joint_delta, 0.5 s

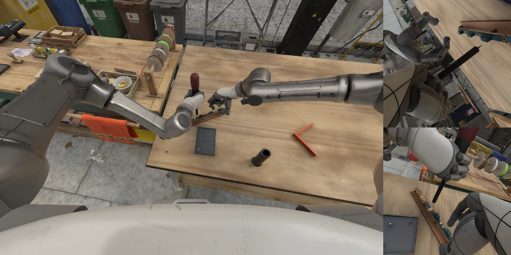R joints 64 58 -89 111 73 -28 16, 582 -128 94, -16 10 -98, 55 83 0, 21, tips 15 25 122, 17 77 123, 7 47 80, -11 43 71. L joints 72 31 -115 105 -26 -80 40, 641 12 173, 93 33 -16, -32 94 7, 0, tips 24 -69 112, 22 -45 68, 6 -43 69, -11 -41 63. Torso joints 761. Base. Head 0 58. Camera 125 -2 684, 53 0 -85, 0 -100 0

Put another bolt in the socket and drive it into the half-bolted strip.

R348461635430207431883499t500500500i500500500m500500500r500500499 L490458475443492474480500t501498499i500501499m500495499r500499498 T496 B500500500
